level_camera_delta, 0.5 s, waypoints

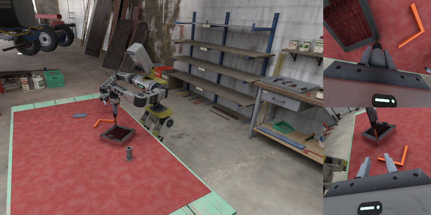R -454 755 1748, 41 40 -82, -90 0 -44, 40. L -353 727 1542, 0 100 0, -53 0 85, 34. Base. Camera 894, 1 40 91, 100 -3 0

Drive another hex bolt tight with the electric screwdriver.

R500500500501500500500 L500507500500500500490 B500500500
